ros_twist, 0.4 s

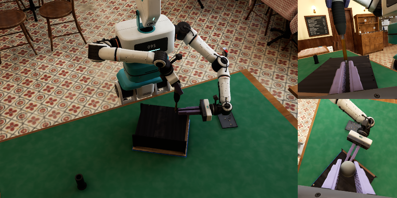R 454 31 1096, -1 42 -91, 100 1 0, 33. L 460 49 925, -33 -94 -4, -94 33 0, 9. Base. Camera 1446 -502 2160, -66 24 -71, 36 93 -2

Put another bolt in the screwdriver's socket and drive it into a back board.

right_twist: {linear: {x: 0.011, y: -0.065, z: 0.067}, angular: {x: 0.00, y: 0.00, z: 0.00}}
right_gripper: {position: 0.001}
left_twist: {linear: {x: 0.007, y: 0.146, z: -0.016}, angular: {x: 0.81, y: 0.33, z: 0.10}}
left_gripper: {position: 0.010}
cmd_vel: {linear: {x: 0.000, y: 0.000}, angular: {z: 0.000}}
